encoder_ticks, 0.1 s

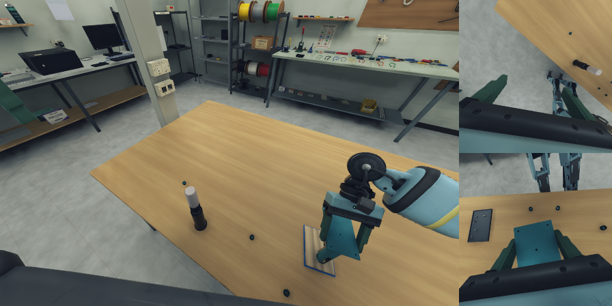R joints 78 55 -65 108 -75 110 -112, 340 -271 148, -59 13 -80, 22 98 -1, 73. L joints 22 121 20 101 125 -100 20, 374 455 462, 0 0 -100, 0 -100 0, 110. Torso joints 443. Base. Camera 175 9 601, 72 8 -69, 11 -99 0
2940,2671,1311,3276,1194,3296,772,73,2293,3427,2272,3193,3466,911,2270,110,443,0,0,2048

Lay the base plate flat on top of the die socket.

2954,2669,1274,3265,1193,3277,761,63,2292,3426,2271,3194,3465,912,2271,110,444,0,0,2048
